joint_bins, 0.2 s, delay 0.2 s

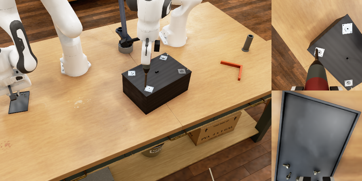R joints -83 17 6 157 -14 7 -65, 171 -727 35, 0 0 -100, 5 -100 0, 16. L joints 33 22 15 88 -4 70 -72, 527 -123 341, -1 -2 -100, -86 50 0, 36. Camera 1279 -528 998, -64 30 -71, 43 91 0

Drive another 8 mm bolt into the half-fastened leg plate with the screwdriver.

119 128 135 127 122 131 105 31 128 128 128 128 128 128 128 1
